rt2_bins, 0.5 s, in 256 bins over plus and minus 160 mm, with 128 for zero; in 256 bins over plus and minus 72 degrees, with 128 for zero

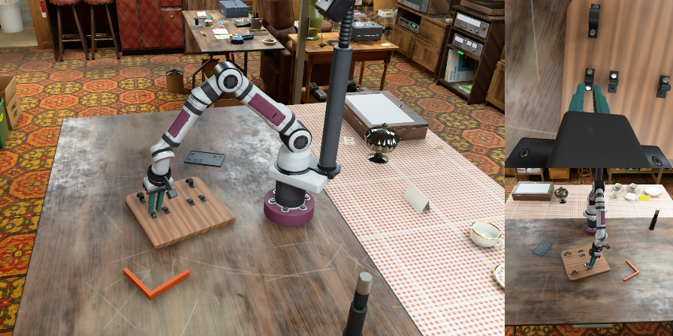R 292 -335 56, -6 -28 -96, -89 44 -7, 13. Camera 1142 506 932, -74 -42 -52, -51 86 3

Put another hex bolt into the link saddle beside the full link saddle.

0 75 75 148 129 126 112 203
